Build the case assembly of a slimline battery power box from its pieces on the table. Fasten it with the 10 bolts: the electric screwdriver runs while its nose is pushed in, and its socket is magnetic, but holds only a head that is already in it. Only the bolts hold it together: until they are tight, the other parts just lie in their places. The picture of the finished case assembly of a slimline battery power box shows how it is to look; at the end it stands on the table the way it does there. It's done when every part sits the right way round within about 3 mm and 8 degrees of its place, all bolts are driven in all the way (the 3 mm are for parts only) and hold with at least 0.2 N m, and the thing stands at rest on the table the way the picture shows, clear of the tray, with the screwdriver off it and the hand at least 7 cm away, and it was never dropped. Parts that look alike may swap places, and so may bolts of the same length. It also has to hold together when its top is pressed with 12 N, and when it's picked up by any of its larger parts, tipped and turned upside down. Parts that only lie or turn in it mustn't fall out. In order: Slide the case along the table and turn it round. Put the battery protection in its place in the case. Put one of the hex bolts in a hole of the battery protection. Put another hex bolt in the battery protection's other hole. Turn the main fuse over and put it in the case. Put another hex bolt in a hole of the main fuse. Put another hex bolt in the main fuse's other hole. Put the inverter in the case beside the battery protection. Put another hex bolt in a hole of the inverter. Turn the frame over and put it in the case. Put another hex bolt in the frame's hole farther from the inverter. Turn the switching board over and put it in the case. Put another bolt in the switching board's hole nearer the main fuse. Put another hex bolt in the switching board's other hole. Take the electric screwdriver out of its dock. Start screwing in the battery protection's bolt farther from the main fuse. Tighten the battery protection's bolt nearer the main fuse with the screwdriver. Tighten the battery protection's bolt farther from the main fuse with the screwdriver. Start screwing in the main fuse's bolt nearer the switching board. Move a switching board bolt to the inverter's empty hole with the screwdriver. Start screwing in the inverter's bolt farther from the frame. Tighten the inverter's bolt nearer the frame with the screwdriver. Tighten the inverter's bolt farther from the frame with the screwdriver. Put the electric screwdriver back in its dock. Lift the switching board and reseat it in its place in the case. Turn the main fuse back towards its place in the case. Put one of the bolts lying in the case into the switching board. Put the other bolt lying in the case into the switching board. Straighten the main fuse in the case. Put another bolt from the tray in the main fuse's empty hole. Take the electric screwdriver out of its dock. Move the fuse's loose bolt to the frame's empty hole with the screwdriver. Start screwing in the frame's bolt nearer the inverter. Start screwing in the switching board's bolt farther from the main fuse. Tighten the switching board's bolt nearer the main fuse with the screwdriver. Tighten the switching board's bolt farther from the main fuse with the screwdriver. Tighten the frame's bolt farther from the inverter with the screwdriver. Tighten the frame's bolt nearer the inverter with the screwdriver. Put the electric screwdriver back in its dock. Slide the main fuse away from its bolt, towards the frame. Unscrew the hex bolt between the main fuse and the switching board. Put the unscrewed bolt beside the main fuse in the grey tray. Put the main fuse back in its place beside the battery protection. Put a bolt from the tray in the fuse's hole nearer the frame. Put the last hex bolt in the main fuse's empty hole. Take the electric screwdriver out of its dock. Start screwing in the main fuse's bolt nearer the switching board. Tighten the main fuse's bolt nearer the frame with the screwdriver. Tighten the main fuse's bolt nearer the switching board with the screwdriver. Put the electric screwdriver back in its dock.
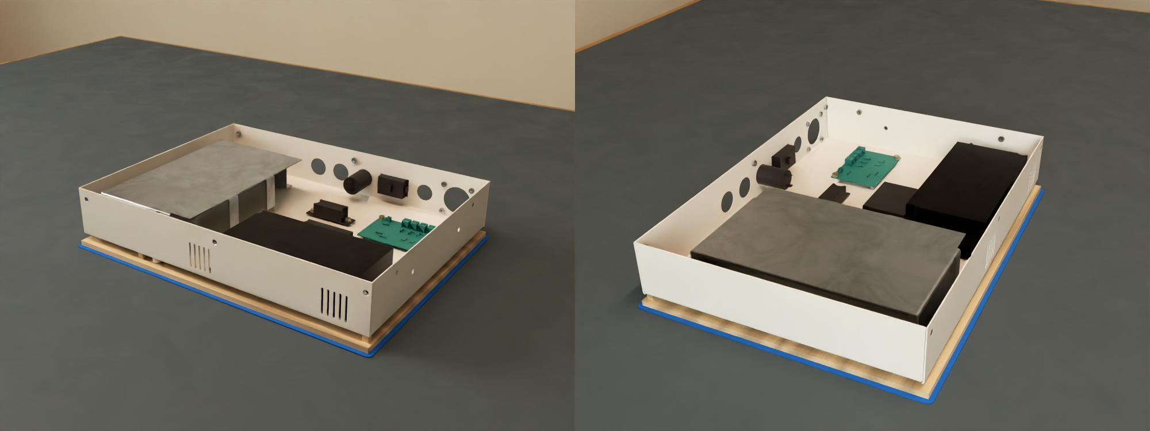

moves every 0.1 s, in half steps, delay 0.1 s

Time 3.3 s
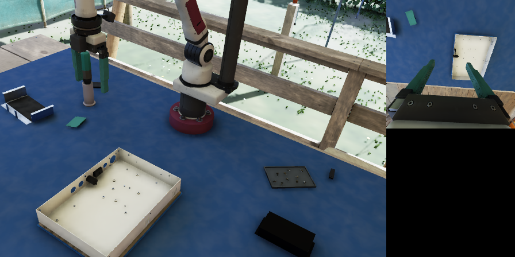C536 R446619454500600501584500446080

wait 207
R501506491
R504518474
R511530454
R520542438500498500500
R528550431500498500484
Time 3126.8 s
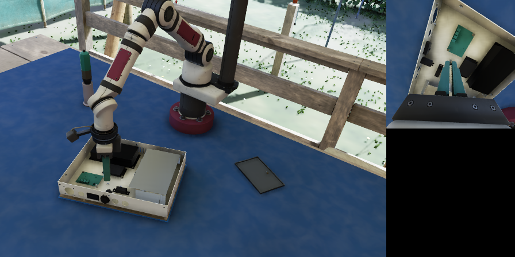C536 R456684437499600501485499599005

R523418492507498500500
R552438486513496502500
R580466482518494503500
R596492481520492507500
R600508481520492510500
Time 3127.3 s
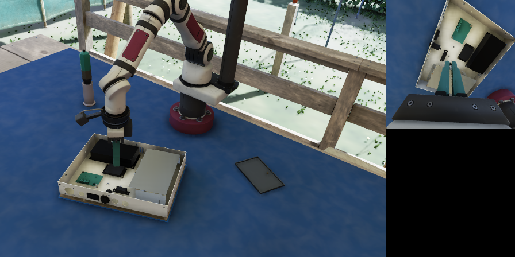C536 R466667434496600508482491598005

R601516484519494511500
R601516487517494515500
R602516492514492518500
R602516495512492521500
R603514498510492524500
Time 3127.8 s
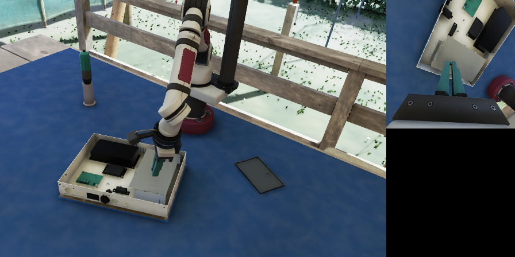C536 R493670430481595523478473594005

R602508500506492526500
R598504505503492527500
R595502509500492527500
R592500513494490528500
R591500517489490529500
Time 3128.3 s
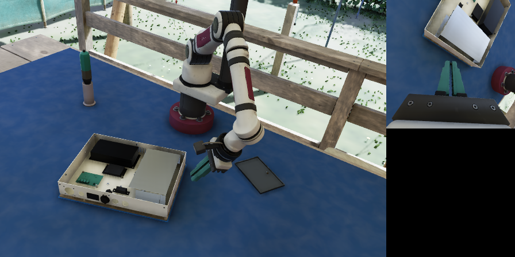C536 R520671430455586525480463591005

R592500520486490529500
R595500522483490527500
R596498525480488525500
R592496527476486522500
R589496530473486520500
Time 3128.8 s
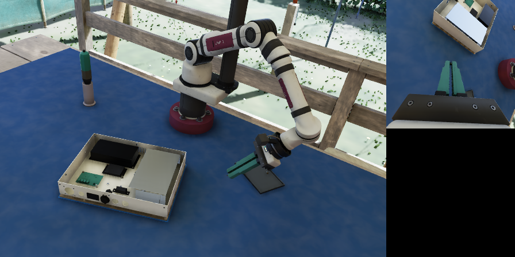C536 R546671435432573506479472594005

R587498534471488519500
R585508537471488516500
R575526532472486512500
R552554523478490506500
R531572515486494502500
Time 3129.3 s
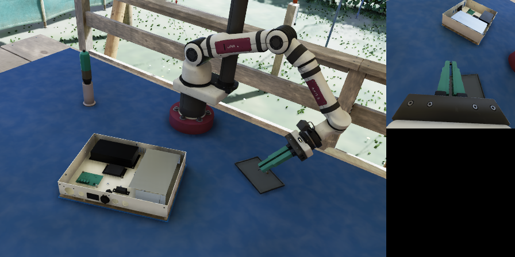C536 R569672444422559479470494595005

R513570507
R502556501498498499500
R500540500
R500526500
R500512500
